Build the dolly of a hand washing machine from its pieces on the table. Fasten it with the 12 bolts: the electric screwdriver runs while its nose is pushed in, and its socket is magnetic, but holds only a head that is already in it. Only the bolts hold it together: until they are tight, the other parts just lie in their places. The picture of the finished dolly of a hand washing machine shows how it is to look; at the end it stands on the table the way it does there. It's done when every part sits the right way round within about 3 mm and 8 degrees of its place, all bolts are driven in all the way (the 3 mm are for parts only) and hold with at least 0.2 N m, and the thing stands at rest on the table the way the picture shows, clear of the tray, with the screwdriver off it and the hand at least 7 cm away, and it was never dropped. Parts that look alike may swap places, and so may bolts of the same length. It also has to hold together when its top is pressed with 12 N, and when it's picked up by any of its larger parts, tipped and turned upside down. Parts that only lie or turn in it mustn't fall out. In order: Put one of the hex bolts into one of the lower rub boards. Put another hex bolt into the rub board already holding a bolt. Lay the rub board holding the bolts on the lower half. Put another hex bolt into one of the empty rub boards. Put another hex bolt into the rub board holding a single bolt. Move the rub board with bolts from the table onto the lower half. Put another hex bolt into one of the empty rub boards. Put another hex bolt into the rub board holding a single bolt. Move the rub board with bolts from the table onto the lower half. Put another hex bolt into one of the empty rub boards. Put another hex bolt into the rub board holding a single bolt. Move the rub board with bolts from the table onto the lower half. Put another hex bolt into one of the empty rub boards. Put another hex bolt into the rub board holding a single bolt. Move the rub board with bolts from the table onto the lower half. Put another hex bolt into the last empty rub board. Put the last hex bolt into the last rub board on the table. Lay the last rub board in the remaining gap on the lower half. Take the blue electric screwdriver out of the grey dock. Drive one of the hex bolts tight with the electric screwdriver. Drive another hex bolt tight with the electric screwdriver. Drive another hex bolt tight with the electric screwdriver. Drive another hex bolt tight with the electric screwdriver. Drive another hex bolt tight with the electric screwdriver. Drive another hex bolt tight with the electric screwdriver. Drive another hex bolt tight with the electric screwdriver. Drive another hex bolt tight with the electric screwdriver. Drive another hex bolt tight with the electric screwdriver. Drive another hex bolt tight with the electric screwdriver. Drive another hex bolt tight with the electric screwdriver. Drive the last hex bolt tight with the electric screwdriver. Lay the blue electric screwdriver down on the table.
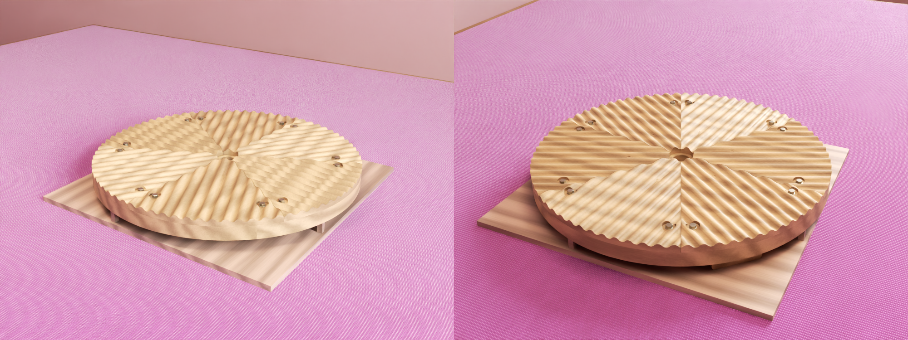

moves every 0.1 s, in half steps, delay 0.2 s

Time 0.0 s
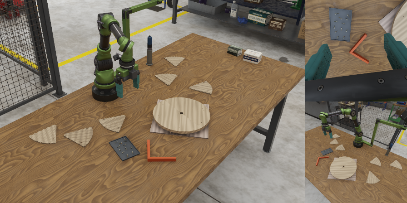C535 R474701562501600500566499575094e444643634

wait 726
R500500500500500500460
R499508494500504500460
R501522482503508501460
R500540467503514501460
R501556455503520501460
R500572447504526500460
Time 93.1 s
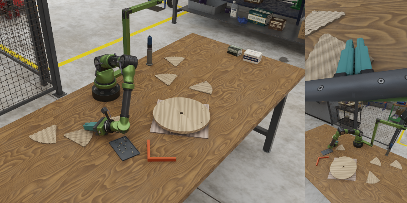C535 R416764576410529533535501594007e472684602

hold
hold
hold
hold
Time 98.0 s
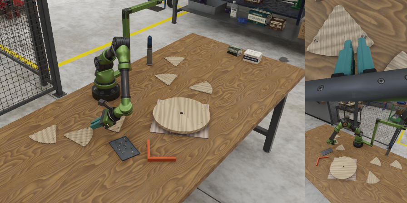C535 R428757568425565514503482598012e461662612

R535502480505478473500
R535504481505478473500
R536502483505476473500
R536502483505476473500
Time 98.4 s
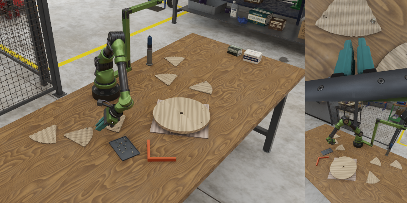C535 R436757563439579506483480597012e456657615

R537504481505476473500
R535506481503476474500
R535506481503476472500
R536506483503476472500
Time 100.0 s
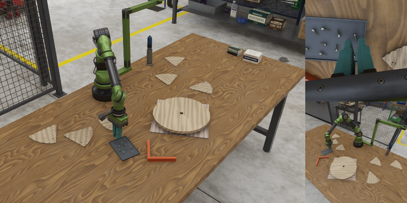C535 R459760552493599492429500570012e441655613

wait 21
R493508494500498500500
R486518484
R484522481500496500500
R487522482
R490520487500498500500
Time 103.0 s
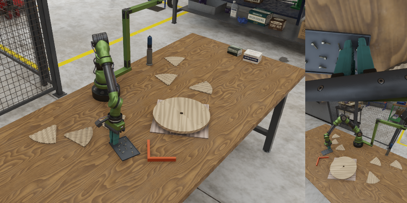C535 R455767548493599492427500568012e440659608

R500506500
R500504500
hold
hold
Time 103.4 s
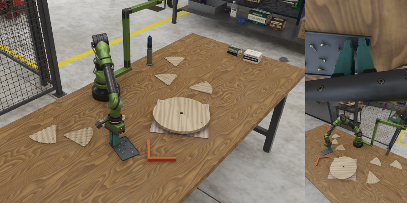C535 R456768548493599492427500568012e440659608

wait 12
R500502500
R500502500500500500497
hold
hold
R502500499499498498497
hold
hold
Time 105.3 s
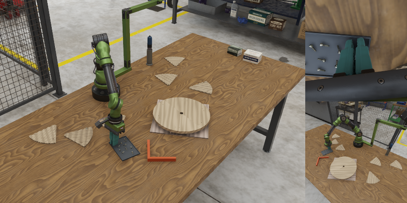C535 R455768548493599492427500568007e440659608

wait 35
R500494500500502500500
R499480498501502502500
R495472498501506506500
R486472498500514513500
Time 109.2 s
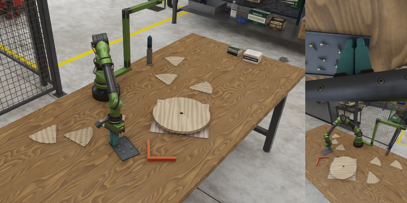C535 R456767548493599492427500568007e440658608

R476478496498522521500
R470484492498526525500
R467488491498526525500
R465490492497524526500
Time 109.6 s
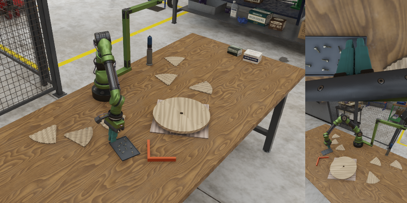C535 R452762547481598493436493577007e445658610

R463490491497524526500
R463490491497526526500
R464490493497526526500
R464494494495524527500
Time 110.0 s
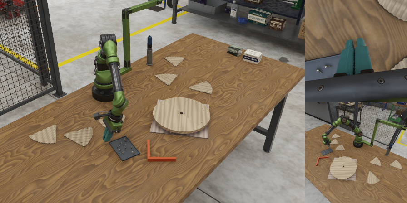C535 R444759545462592497454484587007e451661608

R464494494495524527500
R464494493495524527500
R464496493496522528500
R464496494496522528500
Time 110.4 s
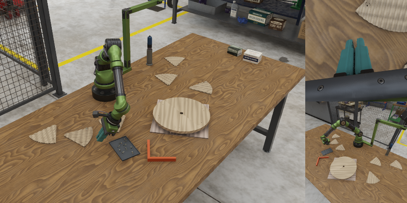C535 R436758544444583503475480595007e456667605

R464496494493522528500
R464498494493522528500
R464498494494520529500
R464498494494520529500
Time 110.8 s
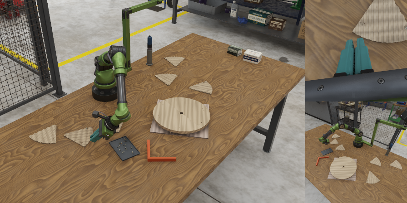C535 R429757543430570511495481598007e461675601

R464500494494520529500
R462500493494520529500
R464502494492518530500
R464502494492516530500
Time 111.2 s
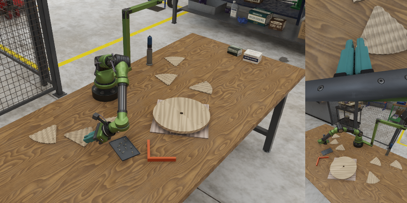C535 R421757542418554520514486598007e464686596

R470502496493514528500
R474502497494512525500
R481502498496510520500
R486502498498508514500
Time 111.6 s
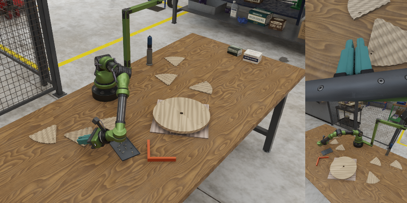C535 R414757541411537528528496596007e465698592

R490500498500504509500
hold
hold
hold
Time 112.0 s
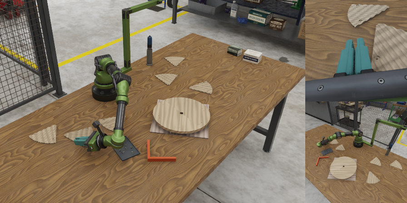C535 R411757540410529531533500594007e464704591

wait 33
R498498501
R496498502
R496498502
hold
hold
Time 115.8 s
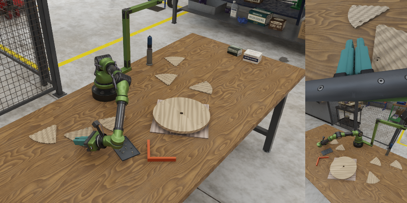C535 R411757540410529531533500594007e464703591

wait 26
R503502505
R508508518
R512512530
R512512536e511474510
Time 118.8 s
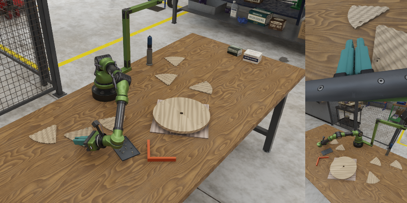C535 R411757541410529531533500595007e465702592

R511514533
R507512521
R505512511
R502510504
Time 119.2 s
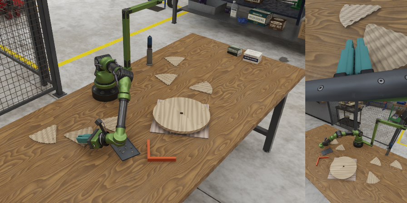C535 R413760548409529531532500595007e468698594

R498508501
R498506501
hold
R500504500
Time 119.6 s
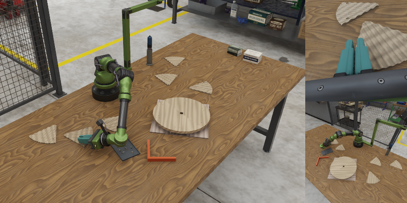C535 R413762549410529531533500594007e468699593

hold
R500502500
hold
hold
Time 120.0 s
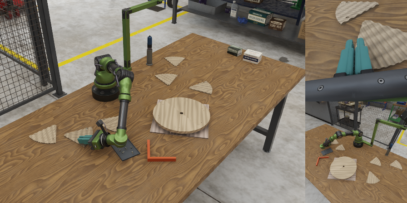C535 R413763549410529531533500594007e468699593

hold
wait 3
R500502500
R500504500
hold
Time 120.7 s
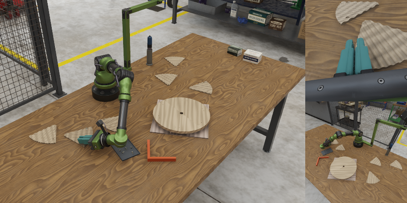C535 R414763549410529531533500595007e468699593

R500500500498500501507
hold
R500500500500500500500
hold
